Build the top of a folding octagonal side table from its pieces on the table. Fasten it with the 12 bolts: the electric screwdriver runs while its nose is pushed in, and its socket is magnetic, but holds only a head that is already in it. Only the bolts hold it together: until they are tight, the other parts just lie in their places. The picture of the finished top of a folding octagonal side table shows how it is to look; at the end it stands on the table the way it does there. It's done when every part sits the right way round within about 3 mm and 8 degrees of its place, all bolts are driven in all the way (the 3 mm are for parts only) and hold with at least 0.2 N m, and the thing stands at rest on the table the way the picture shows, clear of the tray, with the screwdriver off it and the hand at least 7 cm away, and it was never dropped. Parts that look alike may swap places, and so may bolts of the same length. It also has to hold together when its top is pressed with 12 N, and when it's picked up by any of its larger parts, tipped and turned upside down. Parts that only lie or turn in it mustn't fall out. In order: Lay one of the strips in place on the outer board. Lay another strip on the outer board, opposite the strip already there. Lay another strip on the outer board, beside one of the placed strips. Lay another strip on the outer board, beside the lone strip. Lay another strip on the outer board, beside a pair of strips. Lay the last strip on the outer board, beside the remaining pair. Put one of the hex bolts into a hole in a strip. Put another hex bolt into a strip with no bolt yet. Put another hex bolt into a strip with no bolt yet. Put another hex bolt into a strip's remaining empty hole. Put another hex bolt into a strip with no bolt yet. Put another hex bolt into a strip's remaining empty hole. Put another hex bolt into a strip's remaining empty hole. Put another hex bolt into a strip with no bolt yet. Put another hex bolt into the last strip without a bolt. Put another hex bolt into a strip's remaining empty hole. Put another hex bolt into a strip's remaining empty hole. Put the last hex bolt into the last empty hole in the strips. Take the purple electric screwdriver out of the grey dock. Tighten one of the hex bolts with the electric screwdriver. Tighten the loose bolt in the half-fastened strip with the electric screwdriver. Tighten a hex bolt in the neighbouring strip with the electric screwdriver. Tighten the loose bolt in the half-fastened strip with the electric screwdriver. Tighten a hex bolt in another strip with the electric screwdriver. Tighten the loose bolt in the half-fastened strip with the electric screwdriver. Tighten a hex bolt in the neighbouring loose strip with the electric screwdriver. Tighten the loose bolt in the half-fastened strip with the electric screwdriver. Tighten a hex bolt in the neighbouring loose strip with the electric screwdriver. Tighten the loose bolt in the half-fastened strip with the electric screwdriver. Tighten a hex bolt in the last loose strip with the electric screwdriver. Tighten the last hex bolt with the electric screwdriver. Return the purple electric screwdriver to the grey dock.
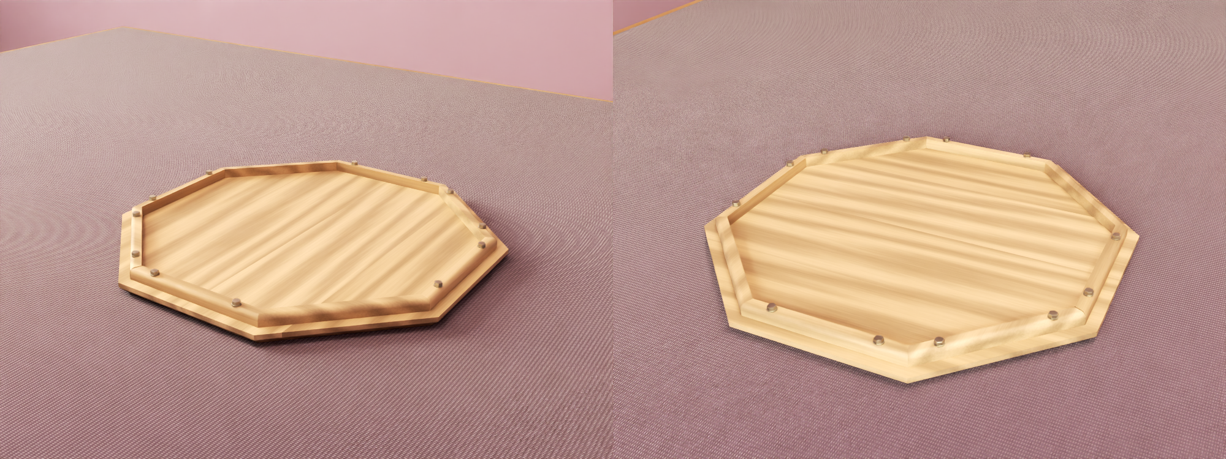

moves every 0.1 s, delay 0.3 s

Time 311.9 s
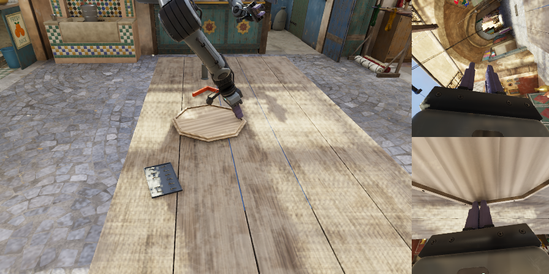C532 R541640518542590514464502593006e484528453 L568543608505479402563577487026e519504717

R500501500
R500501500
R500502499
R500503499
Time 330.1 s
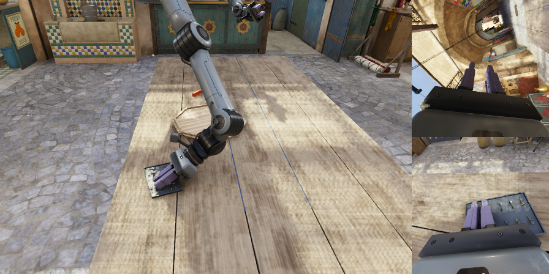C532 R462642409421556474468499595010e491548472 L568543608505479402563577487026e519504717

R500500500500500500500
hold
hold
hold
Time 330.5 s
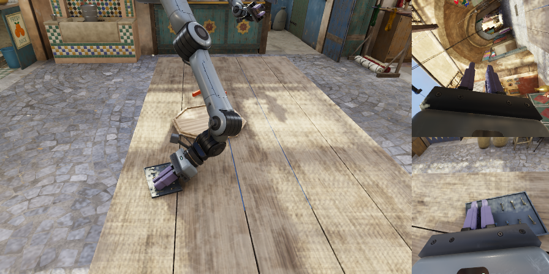C532 R462642409421556473468499595010e491548472 L568543608505479402563577487026e519504717

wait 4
R500501500
hold
R500501501
hold
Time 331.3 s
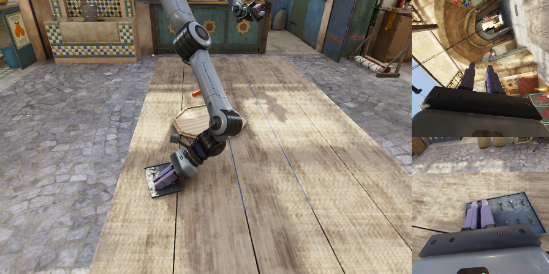C532 R462642409421556473468499595010e491548472 L568543608505479402563577487026e519504717

hold
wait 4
R501500501
hold
hold
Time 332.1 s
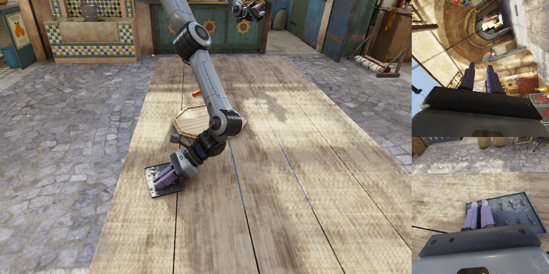C532 R462642409421555473468499595010e491548472 L568543608505479402563577487026e519504717

R500500500500500499490
hold
hold
hold
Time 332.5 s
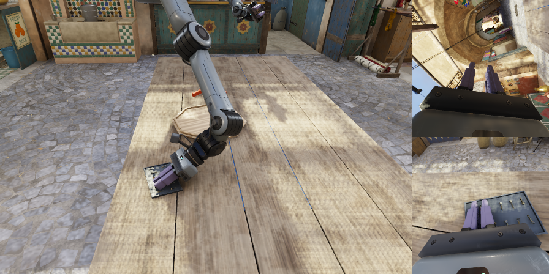C532 R462642409421556473468499595010e491548472 L568543608505479402563577487026e519504717

hold
hold
hold
hold
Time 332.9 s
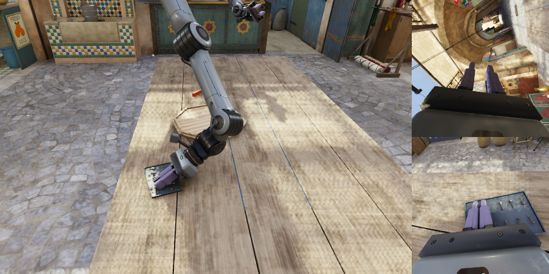C532 R462643409422556473468499595006e491548472 L568543608505479402563577487026e519504717

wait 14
R498498500501500501500e503501504
R499493499
R500488500
R501487501
R503491502499500500500
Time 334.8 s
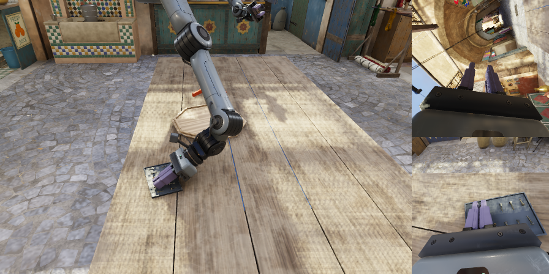C532 R461642409421556474468498595006e492548473 L568543608505479402563577487026e519504717

R501495500
hold
hold
hold
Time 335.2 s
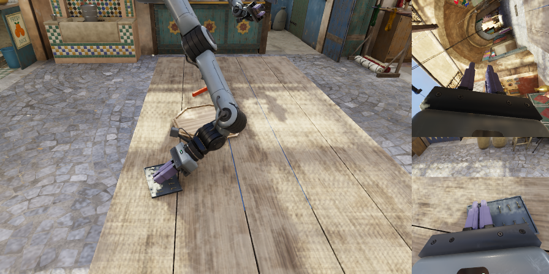C532 R462637409421556474468499595006e496552481 L568543608505479402563577487026e519504717

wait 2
Re494501495
Re490501493
R499500500
Re494500495
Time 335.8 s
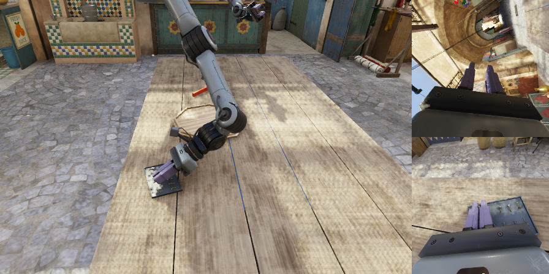C532 R462637409421556474468499595006e496552481 L568543608505479402563577487026e519504717

hold
Re494502498
hold
hold
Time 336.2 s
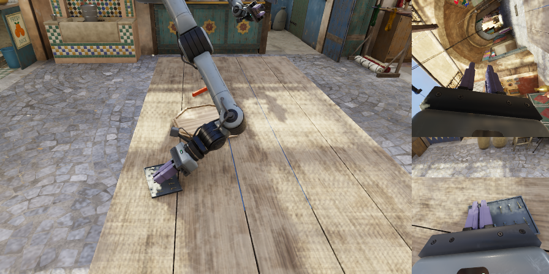C532 R463637409421556473467499595006e493552479 L568543608505479402563577487026e519504717

Re494505503
R500500500
Re490508505
Re489509505
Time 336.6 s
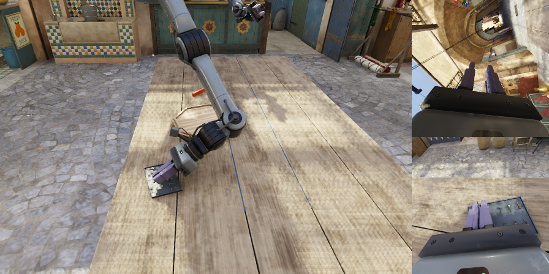C532 R462637409421556474468499595006e492553478 L568543608505479402563577487026e519504717

Re489509504
Re487508503
Re485507502
Re484507501
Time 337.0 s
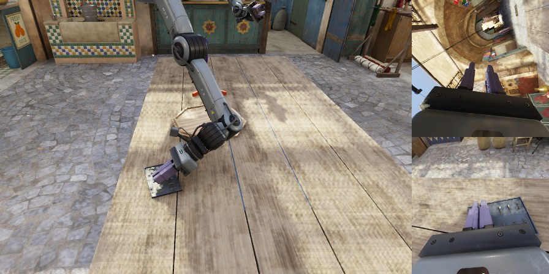C532 R462637409421555474468499595006e488556480 L568543608505479402563577487026e519504717

Re482507499
Re480505498
Re480504496
hold
